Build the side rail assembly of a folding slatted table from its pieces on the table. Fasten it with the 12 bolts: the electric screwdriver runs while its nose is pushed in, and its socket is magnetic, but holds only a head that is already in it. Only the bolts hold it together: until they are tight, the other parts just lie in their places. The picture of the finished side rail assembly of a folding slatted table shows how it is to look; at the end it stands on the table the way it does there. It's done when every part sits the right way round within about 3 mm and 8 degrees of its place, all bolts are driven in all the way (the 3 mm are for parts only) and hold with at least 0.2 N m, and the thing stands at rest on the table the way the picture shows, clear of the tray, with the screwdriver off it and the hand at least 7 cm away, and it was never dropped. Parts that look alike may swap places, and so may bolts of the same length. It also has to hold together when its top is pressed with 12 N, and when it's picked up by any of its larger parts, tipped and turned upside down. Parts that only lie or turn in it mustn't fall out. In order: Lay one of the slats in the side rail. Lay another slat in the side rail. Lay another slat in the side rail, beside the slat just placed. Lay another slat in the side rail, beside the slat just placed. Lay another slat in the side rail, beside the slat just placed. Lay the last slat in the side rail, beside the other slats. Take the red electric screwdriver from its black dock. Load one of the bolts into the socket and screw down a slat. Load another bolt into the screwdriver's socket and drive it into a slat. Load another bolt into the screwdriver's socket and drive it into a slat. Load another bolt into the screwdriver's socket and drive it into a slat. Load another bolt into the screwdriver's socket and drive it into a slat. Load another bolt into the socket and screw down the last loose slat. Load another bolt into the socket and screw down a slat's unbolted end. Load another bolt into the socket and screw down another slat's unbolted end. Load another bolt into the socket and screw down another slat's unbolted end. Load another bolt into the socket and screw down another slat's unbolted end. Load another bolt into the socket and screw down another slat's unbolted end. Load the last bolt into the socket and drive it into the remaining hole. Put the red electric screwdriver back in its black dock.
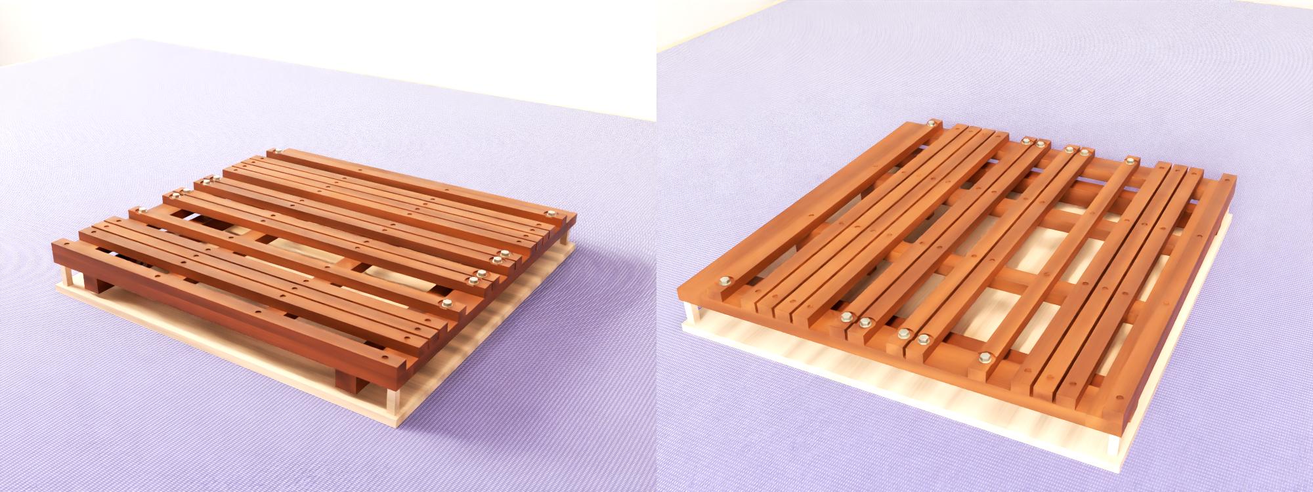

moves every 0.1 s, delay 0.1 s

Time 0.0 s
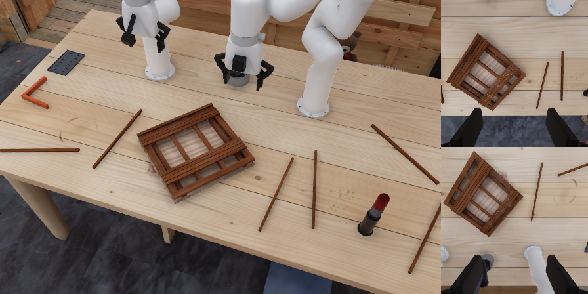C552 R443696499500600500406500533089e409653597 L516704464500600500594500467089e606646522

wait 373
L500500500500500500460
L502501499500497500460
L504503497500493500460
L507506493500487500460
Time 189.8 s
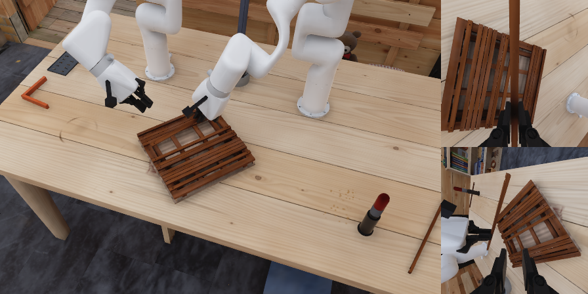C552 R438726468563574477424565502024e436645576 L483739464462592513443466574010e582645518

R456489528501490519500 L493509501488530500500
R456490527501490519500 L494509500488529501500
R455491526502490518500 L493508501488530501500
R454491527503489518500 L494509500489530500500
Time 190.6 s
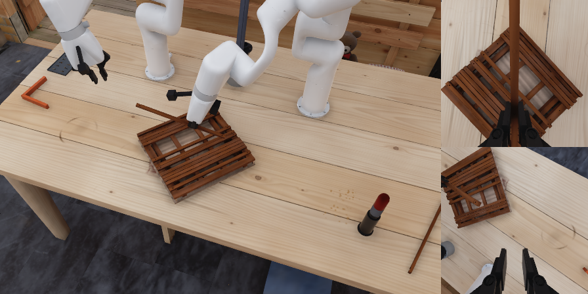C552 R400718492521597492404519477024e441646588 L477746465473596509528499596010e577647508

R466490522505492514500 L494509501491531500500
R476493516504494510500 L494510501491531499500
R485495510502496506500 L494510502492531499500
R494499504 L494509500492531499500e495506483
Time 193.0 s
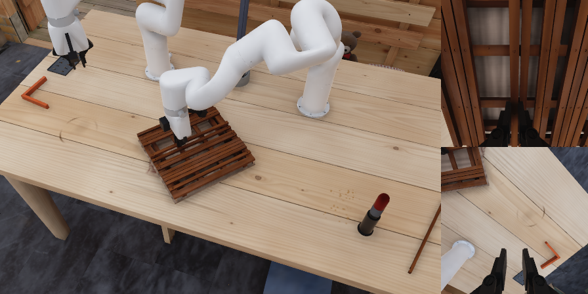C552 R384714503500600500406500465024e444647591 L464770465499600500550500413010e560665479

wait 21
L500502500501501500500
L501504500502501501500
L502504500
L501503500
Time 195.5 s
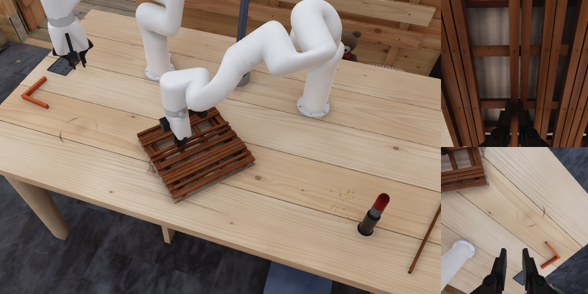C552 R384714503500600500406500465024e444647591 L464771465499600501549502413010e561666478

L500503501
hold
L500501500
hold
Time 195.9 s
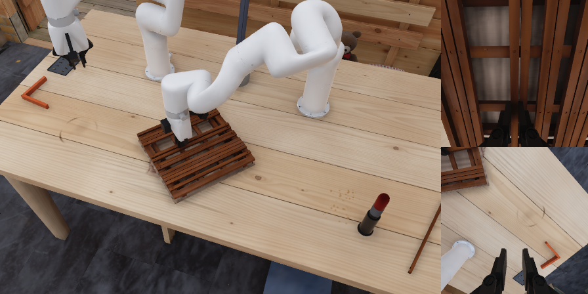C552 R384714503500600500406500465024e444647591 L464772466498600502549502413010e561666478

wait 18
L499500500499500500500
L499500500498499499500
hold
hold
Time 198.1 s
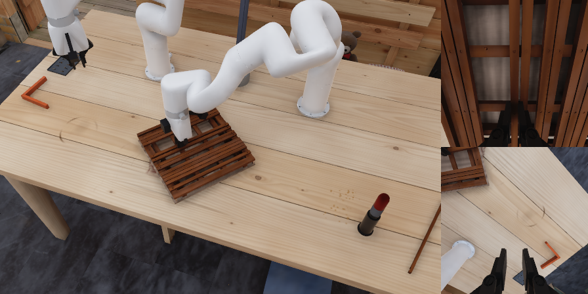C552 R384714503500600500406500465024e444647591 L464772466499600501550501413010e560666478

hold
hold
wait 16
L501500500
hold
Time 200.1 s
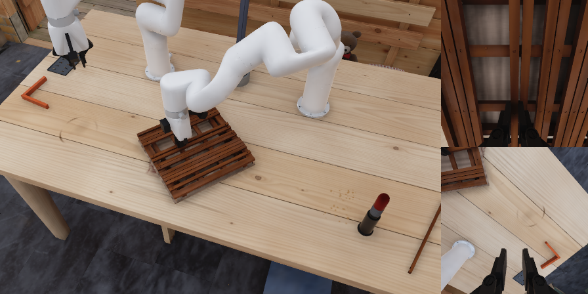C552 R384714503500600500406500465024e444647591 L464772466499600500550500413010e560666479

hold
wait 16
L500500500500500500514
L500500500500500500507
hold
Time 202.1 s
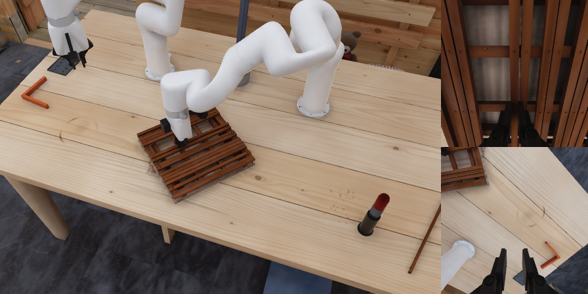C552 R384714503500600500406500465024e444647591 L464772466499600500550500413010e560666479

hold
hold
L500499500
L500497500
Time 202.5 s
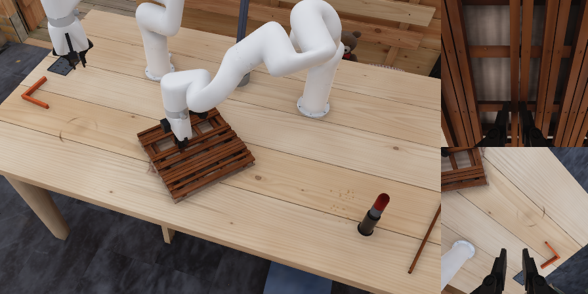C552 R384714503500600500406500465024e444647591 L464772466499600500550500413017e560666479

hold
hold
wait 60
L500498500
L500490499
